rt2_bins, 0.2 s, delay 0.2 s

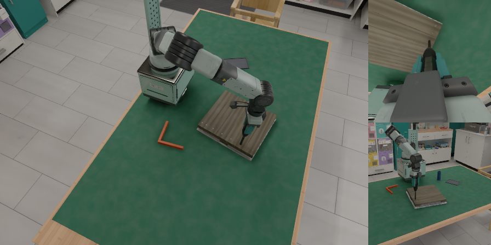R 475 -193 192, -3 -1 -100, 36 -93 0, 34. Camera 463 -848 1108, -23 51 -83, 91 41 0

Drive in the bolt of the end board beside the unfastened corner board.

0 128 128 128 128 128 128 189
